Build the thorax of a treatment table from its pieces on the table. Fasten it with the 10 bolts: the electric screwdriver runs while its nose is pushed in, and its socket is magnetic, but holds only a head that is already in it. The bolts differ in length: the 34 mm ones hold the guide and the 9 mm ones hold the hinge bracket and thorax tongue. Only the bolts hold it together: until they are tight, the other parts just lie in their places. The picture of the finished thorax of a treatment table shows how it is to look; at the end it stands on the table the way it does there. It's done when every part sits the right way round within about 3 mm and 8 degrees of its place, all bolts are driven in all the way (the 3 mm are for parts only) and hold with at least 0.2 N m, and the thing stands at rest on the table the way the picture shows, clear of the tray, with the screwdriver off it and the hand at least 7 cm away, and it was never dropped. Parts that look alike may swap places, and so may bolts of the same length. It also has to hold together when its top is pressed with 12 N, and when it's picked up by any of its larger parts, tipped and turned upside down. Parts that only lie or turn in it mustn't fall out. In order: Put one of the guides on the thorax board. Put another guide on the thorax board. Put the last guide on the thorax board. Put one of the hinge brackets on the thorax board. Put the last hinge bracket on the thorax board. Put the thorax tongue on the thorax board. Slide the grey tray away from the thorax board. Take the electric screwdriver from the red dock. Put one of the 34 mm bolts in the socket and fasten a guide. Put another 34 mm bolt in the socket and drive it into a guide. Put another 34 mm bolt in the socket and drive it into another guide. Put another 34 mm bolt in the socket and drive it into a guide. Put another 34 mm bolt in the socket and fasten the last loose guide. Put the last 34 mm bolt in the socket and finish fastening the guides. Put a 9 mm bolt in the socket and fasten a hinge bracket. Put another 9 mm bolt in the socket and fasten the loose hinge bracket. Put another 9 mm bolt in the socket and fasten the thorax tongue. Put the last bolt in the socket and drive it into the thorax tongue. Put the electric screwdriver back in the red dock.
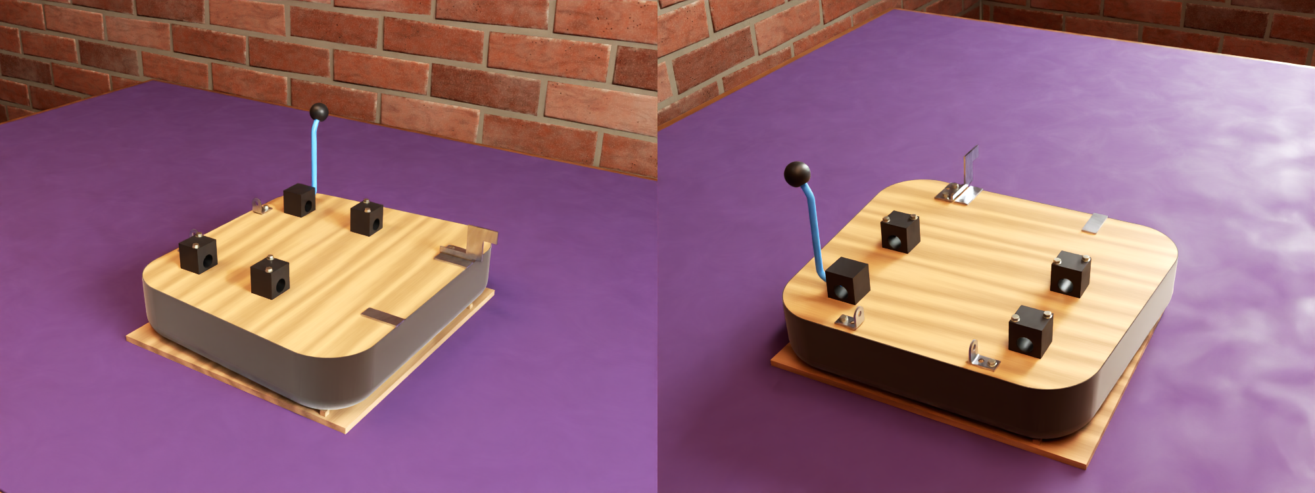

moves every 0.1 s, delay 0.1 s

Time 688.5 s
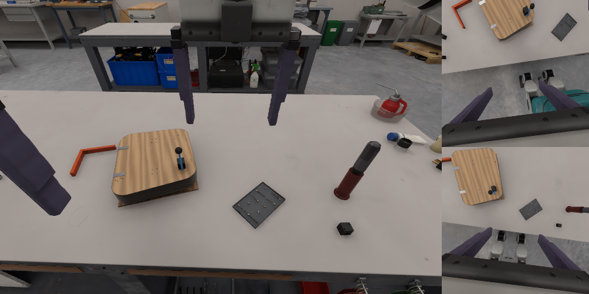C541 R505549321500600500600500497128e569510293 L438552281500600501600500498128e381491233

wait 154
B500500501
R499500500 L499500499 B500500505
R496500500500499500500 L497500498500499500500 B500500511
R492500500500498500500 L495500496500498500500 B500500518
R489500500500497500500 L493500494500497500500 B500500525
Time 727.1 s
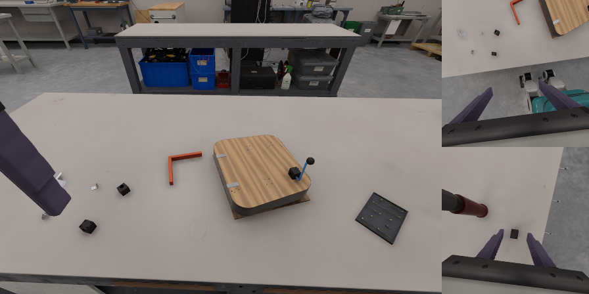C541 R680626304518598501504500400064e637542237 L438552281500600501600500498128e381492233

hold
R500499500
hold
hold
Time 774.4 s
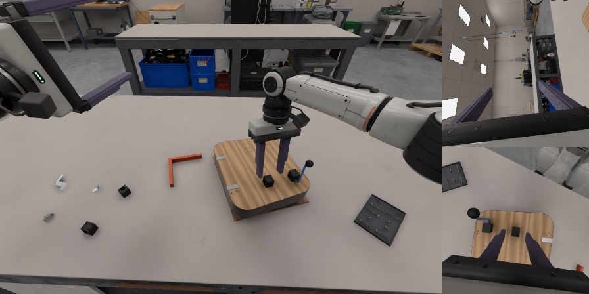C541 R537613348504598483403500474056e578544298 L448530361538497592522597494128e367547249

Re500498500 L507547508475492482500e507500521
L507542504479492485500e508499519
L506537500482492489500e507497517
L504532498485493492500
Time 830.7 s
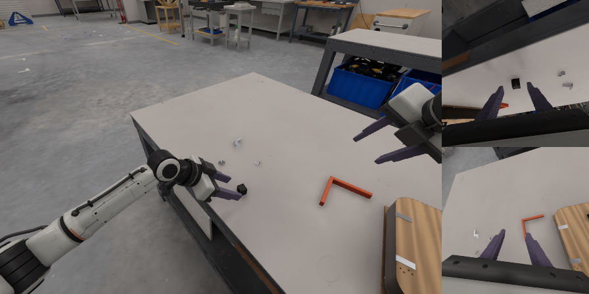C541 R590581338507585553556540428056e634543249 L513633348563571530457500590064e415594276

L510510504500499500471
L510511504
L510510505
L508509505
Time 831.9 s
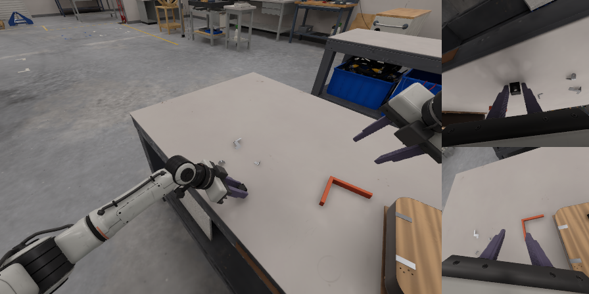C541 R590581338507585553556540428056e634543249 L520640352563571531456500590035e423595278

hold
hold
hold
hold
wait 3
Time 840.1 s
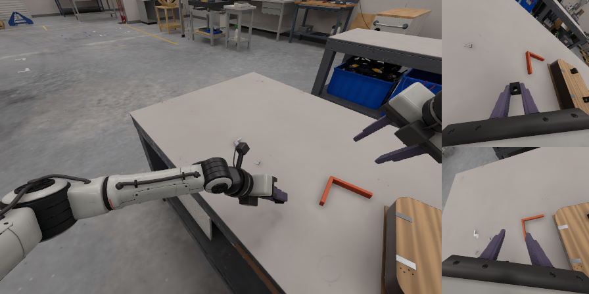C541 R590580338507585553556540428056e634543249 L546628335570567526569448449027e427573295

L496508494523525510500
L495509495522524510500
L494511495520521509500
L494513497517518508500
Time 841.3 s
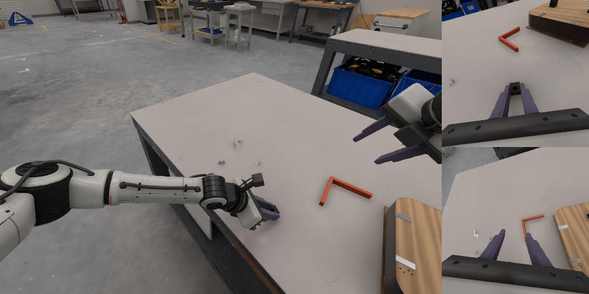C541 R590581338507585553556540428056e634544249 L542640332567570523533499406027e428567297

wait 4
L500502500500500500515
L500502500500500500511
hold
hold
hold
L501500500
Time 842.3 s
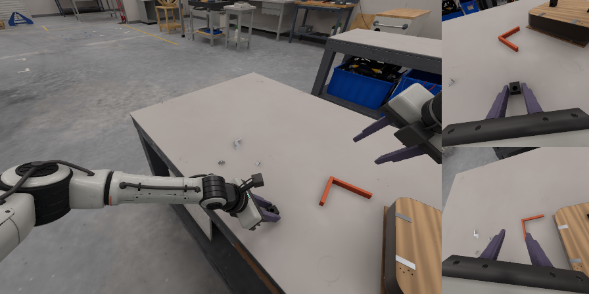C541 R590581338507585553556540428056e634544249 L542641331567570523533499406038e428568297

hold
L500499500
L499497500
L497494499
L494492498
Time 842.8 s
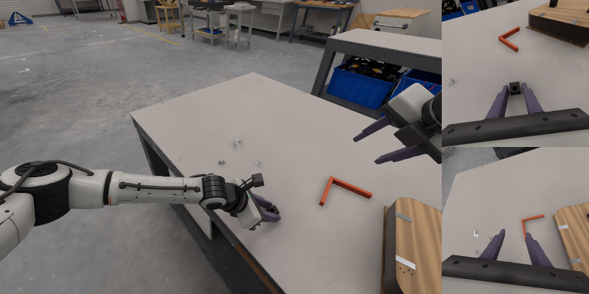C541 R590581338507585553556540428056e634544249 L542640331567570523533499406038e427567297

L491491498
L491490497500500500519
L492490496
L493492497
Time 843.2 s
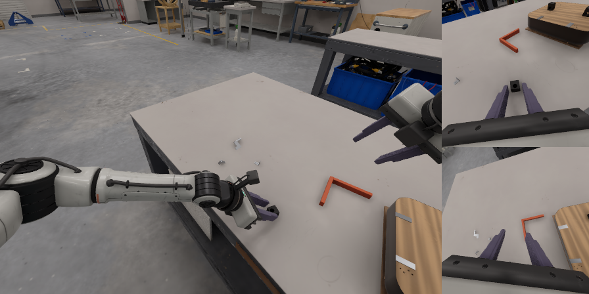C541 R590581338506585553556540428056e634544249 L538635330567570523533499406038e422565297

L496495499
hold
L500499500
hold
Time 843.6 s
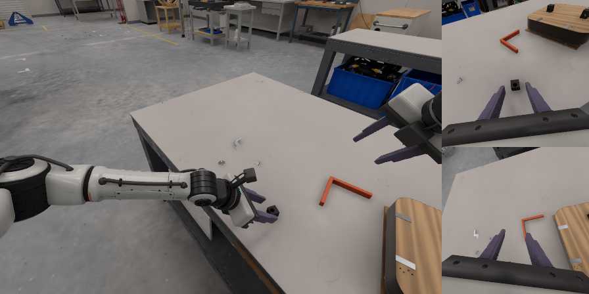C541 R590581338507585553556540428056e634544249 L537634330567570523533499406057e421564297

hold
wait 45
R499501500
R496505500498500502500 L500497499
R491512499495500506500 L498492500
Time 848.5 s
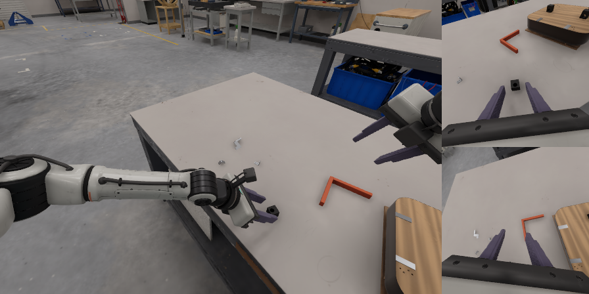C541 R589582338506585552556540427056e633544249 L537633329567570523533499406057e420564297

R483523498491500512500 L494484502500499501500
R475532498486499517508 L487478503500499502500
R472537498483499520500 L475476503500497504500
R470539497481500521500 L465479503499496506500e476476497
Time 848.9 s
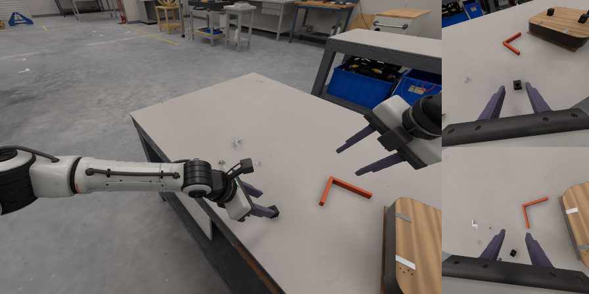C541 R579595337484593534547537420056e631548254 L530625330564572525536501407057e415558297

R469539496481500522500 L458483505499495507500
R469538496481500522500 L453485506500494508500
R469537496480500521500 L451484504500494508500
R469536496480499521500 L451483503500494507500e471478486
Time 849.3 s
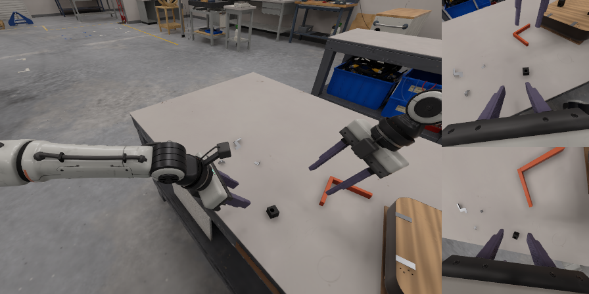C541 R565612335453588505536524410064e625557263 L510617332554579530544505410057e402548293

R471536496480499521500e475526524 L452483505500493507500
R473535497480500519500 L452482507500493508500
R476532498482500517500 L452482508501494508500
R479528498485499515500 L452483507501494508500
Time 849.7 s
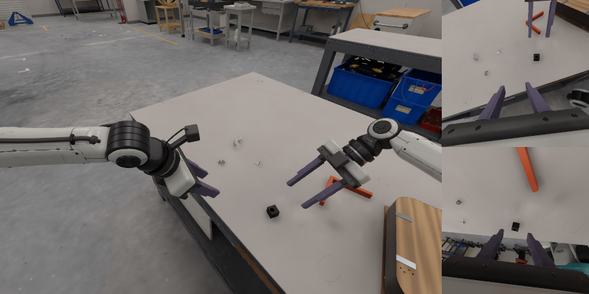C541 R553627334429567480533506406064e611569274 L488608335541583536552511415057e390539285

R487517500491500510500 L453482507501493507500
R493509500495500504500 L453482507501493507500
R498504500 L453482507501493507500
L452481507502493507500e483489479
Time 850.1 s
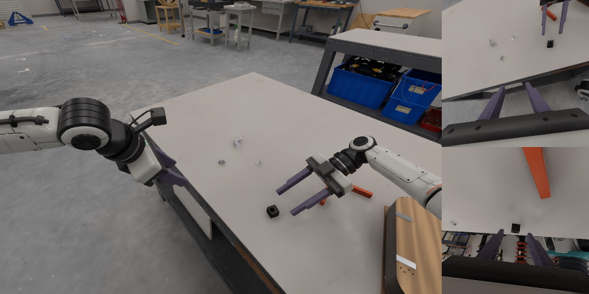C541 R548631333423557473534500406064e601573280 L467600338528586542559519421057e381535276

Re501499499 L453481506502493507500
L454480506502494507500e487492480
L454481506502493507500
L453481506503493507500
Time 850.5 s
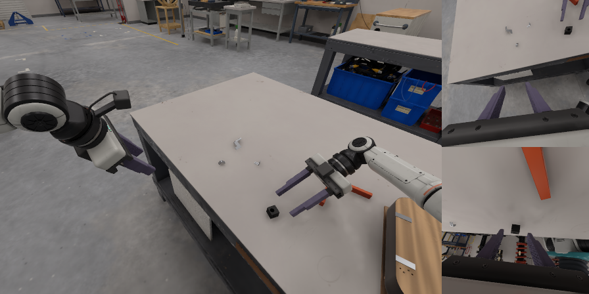C541 R549632333423558473533500406064e601573280 L446592341515587547564527428057e374532266

L451483505503493507500
L452482505503493507500
L457483505502494506500
L464486505502495505500
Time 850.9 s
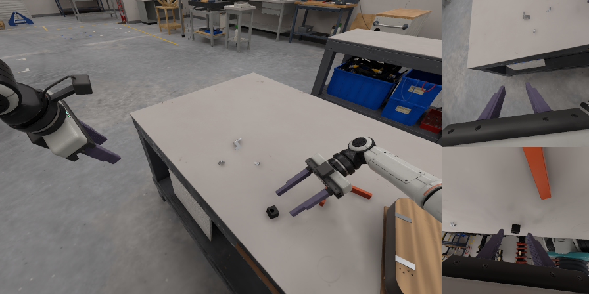C541 R549632333423558473533500406064e601573280 L425584343502586551568537436057e370533257

L477491503502496503500
L489496502501498502500
L496499502
L499500501
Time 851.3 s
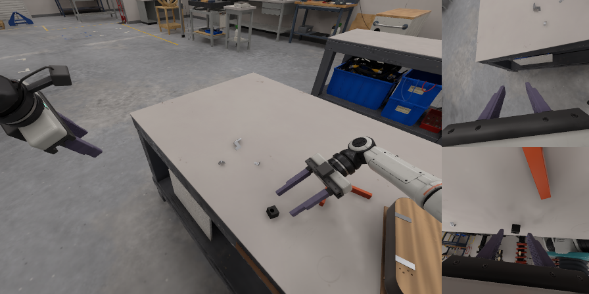C541 R549632333423558473533500406064e601573280 L418581344498585553569540439057e369533254

hold
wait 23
R499501500500500500494
R498502499
R496503498500500500478
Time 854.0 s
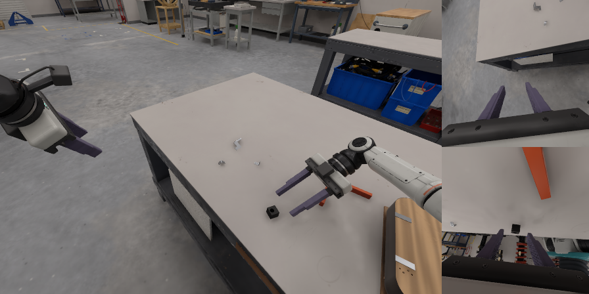C541 R548633333423558473533500406064e601573280 L418582344498585553569540439057e369533255

R493505497
R490508496500500500471
R489509496
R489508496
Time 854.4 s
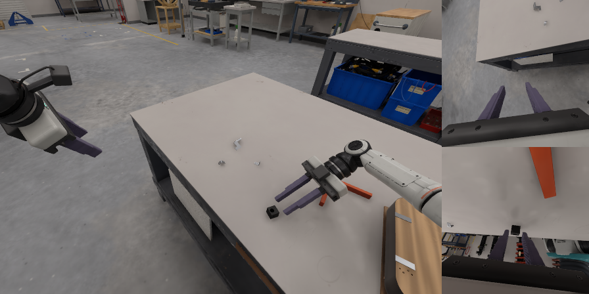C541 R545635332423558473533500406035e601575278 L418582344498585553569540439057e369533255

R490507497
R491506497
R493505497
R496503498
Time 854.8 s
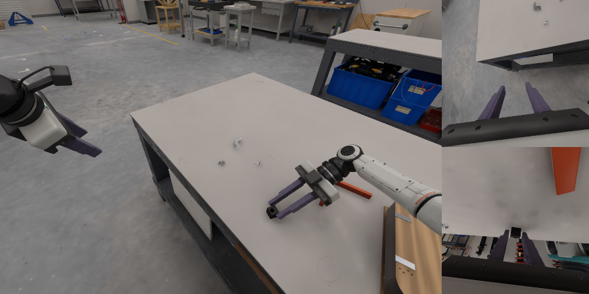C541 R541638330423558473533500406035e601577278 L418582344498585553569540439057e369533255

R498501499
hold
hold
R500500500500500500465
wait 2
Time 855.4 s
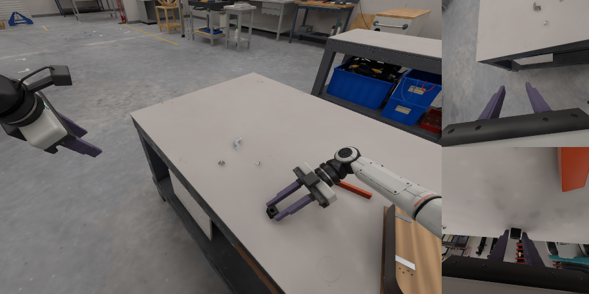C541 R540639330423558473533500406035e601577277 L418582344498585553569540439057e369533255

hold
hold
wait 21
R500499500
R499496500
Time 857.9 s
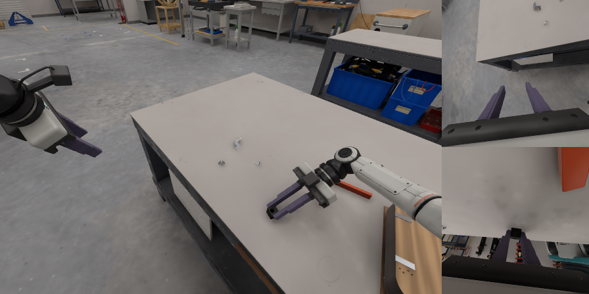C541 R540639330423558473533500406026e601577277 L418582344498585553569540439057e369533255

R500490500
R503480500
R507471499499501498500
R512465498497501495500
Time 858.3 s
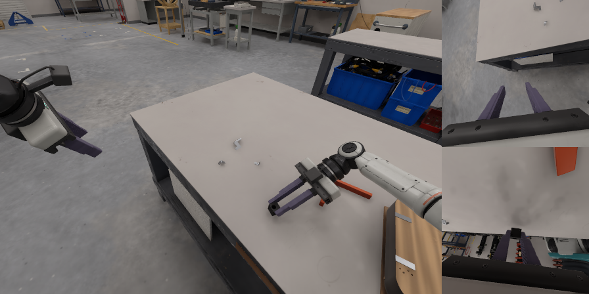C541 R541631330424559473533499405026e605574276 L418582344498585553569540439057e369533254

R517462496497501494500
R522461493497501492500e522475494
R527463491496502491500 Le500497499
R530468490495502490500
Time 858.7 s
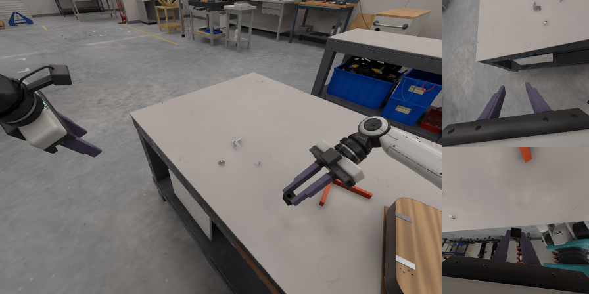C541 R551613327431567473529491405026e615563273 L418581344498585553569540439057e369532254

R533476489495502488500
R538488489495503486500
R541497488495504485500
R543502487495505484500
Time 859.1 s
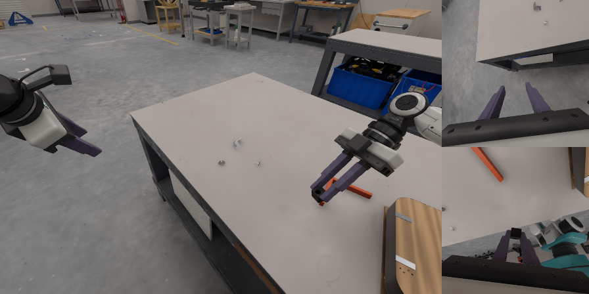C541 R567607322445578471521479405026e621556269 L418581344498585553569540439057e369532254

R545502486495505484500
R545501486495505483500
R544500487496505483500
R543501487497505483500
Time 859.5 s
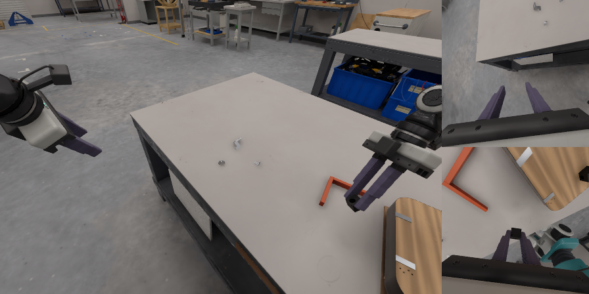C541 R587607316463588469506469405026e625552263 L418581344498585553569540439057e369532254

R544501487497506483500
R546501488497506483500e508489490
R547501489498506483500
R546500487498506483500
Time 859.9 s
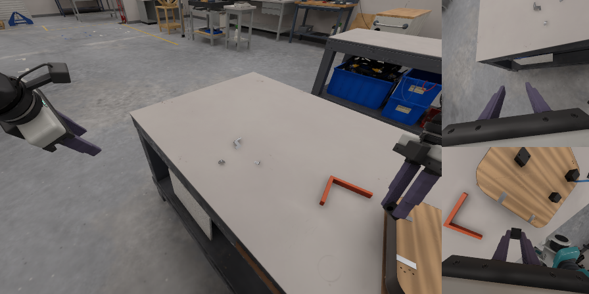C541 R607606311484593468488466407026e629546258 L418580344498585553569540439057e369532254

R546500486498506483500
R546500487499506483500
R546501488500506483500
R546502487500506482500
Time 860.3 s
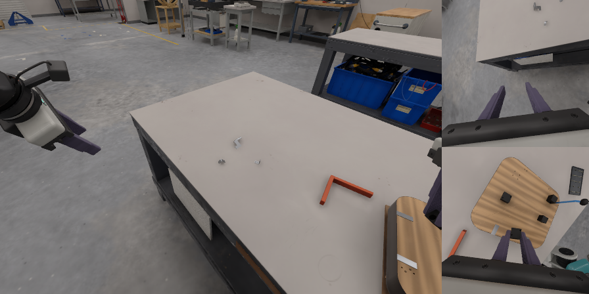C541 R628607305505594467471470409026e632545252 L418580344498585553569540439057e369531254

R546501486500506482500
R545500486501506483500e505495486
R543500487502506483500
R544503487502505483500
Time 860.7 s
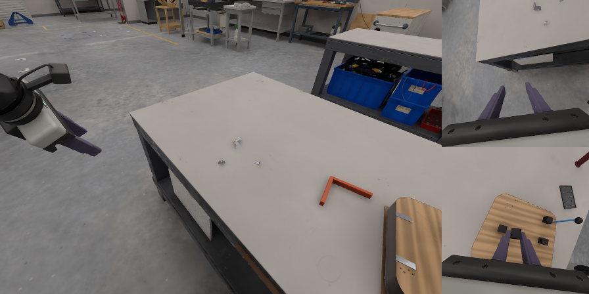C541 R648609299526591467455481413026e634545246 L418582344498585553569540439057e369532254

R544507486502505483500
R541510488503505484500
R534514490503504487500
R523517493502502491500
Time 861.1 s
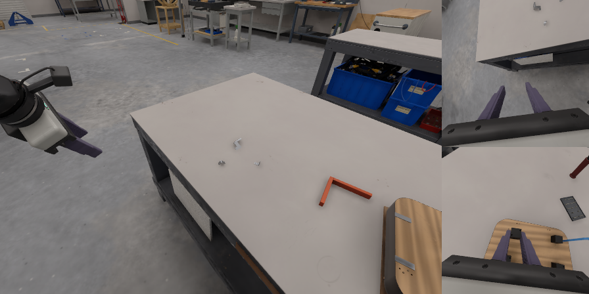C541 R666614293544584467446496416026e636546241 L418582344498585553569540439057e369532254

R514516496501501495500
R506510499
R502505500
R500502500
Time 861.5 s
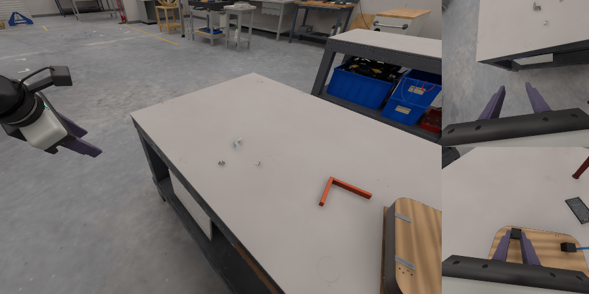C541 R670618292548582468445499416026e636547241 L418582344498585553569540439057e369532254

hold
hold
R500500500500500499500
hold
hold
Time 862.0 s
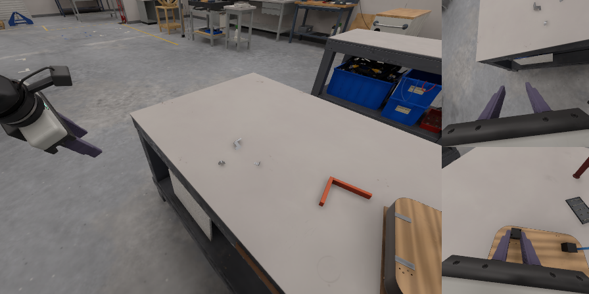C541 R670619292548581468445499416026e636547241 L418582344498585553569540439057e369532254

hold
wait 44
R499501501
R498502502500501500500
R497504503
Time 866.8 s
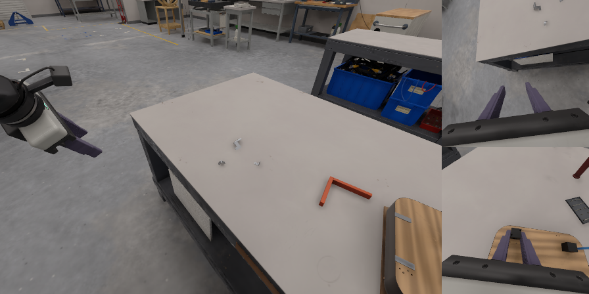C541 R669619293548581467445499417026e636548242 L418582344498585553569540439057e369532254

R496506504
R495508504
R496509504500501500500
R498508502
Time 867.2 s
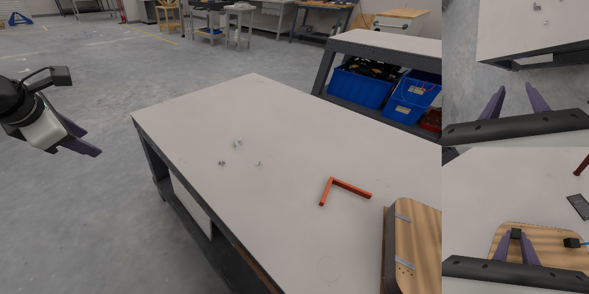C541 R668622295548581467444499417026e635549244 L418582344498585553569540439057e369532254

R500505501
R501503500
R500503500
R500504500
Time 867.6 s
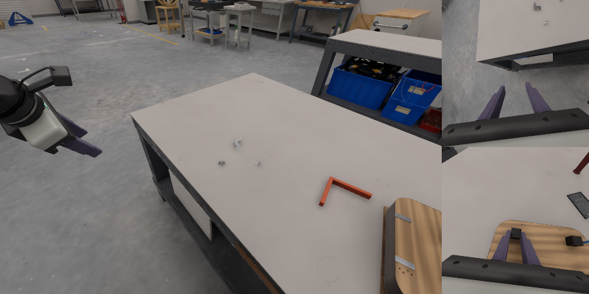C541 R668624295548581467444499417026e635550245 L418582344498585553569540439057e369532254

hold
R500504500
R500504501
hold
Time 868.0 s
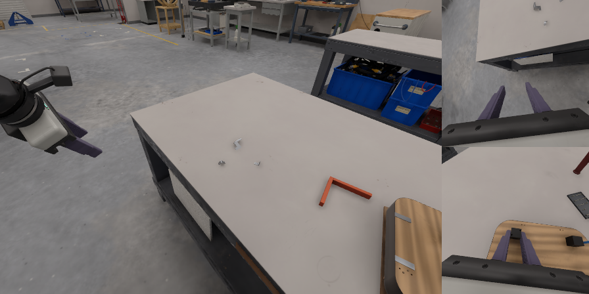C541 R668624295548581466443499417026e635550245 L418582344498585553569540439057e369532254

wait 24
R500503501500499501514
R500503501500499501511
R500503501501500501500
hold
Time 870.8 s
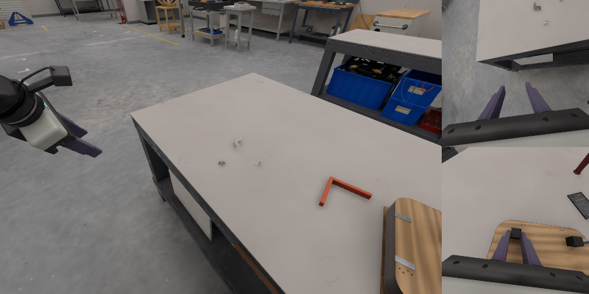C541 R668624295548581467444499417040e635550244 L418582344498585553569540439057e369532254

hold
hold
hold
R499501500
R498499500 L500500500
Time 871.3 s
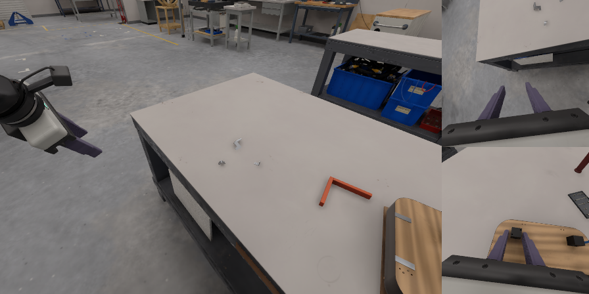C541 R668624295548582467444500417038e635550244 L418582344498585553569540439057e369532254

R497496502
R496491503
R494488504
R493488504500500500519
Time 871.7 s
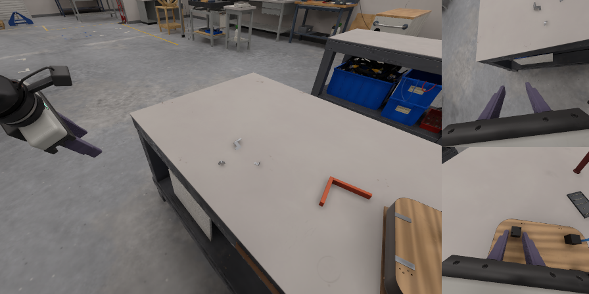C541 R666621296547582467444499417037e635549245 L418582344498585553569540439057e369532254

R494489504
R496491503
R498494502
R499497501
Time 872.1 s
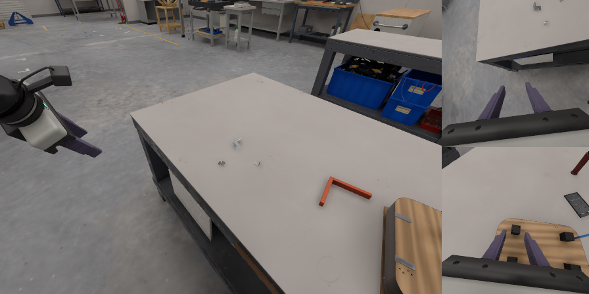C541 R664617297547582467444499417056e634548245 L418582344498585553569540439057e369532254

hold
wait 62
R500498500
R501496500
R501489500
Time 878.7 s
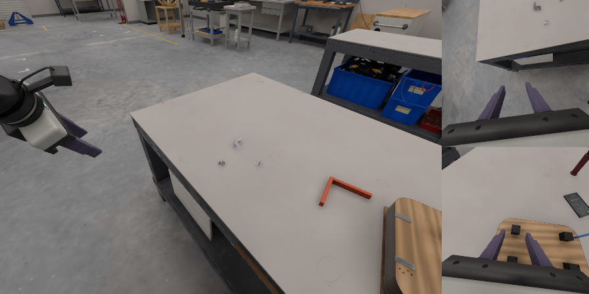C541 R664616297547582467444499417056e635548245 L418582344498585553569540439057e369532254

R500479501e501492500
R500473501
R501473501
R501479500
